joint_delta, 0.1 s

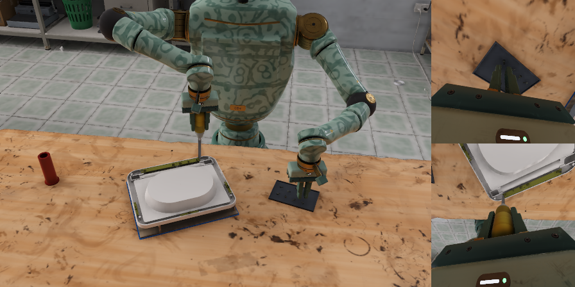R joints 122 27 -115 114 132 -86 88, 411 -106 199, -8 -3 -100, 26 -96 1, 33. L joints 57 38 -57 91 96 -115 -89, 513 238 34, 0 0 -100, 18 -98 -1, 10. Torso joints 284. Base. Camera 1470 75 937, -79 -10 -60, -12 99 0

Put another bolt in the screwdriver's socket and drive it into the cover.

R506517499534470516517467 L500500500500500500501501 B500500500
